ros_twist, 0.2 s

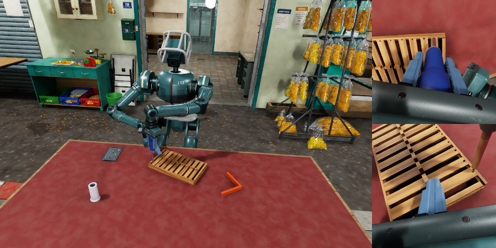R 475 18 821, 45 67 -59, 83 -56 0, 0. L 554 3 930, 1 0 -100, -53 -85 0, 36. Base. Camera 1544 399 1625, -87 -18 -47, -22 98 3

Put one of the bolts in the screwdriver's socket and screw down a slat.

right_twist: {linear: {x: 0.000, y: 0.000, z: 0.000}, angular: {x: 0.00, y: 0.00, z: 0.00}}
right_gripper: {position: 0.000}
left_twist: {linear: {x: -0.003, y: -0.003, z: -0.006}, angular: {x: 0.00, y: 0.00, z: 0.00}}
left_gripper: {position: 0.000}
cmd_vel: {linear: {x: 0.000, y: 0.000}, angular: {z: 0.00}}
